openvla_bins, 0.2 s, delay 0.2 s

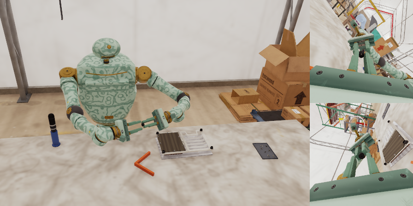R -83 119 1361, 86 -22 47, 18 97 14, 28. L -53 112 1377, -86 23 -47, -37 -89 26, 15. Base. Camera 1013, 4 -87 -49

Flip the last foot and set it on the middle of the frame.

126 128 127 128 128 128 65 148 136 145 146 142 102 0 128 128 128
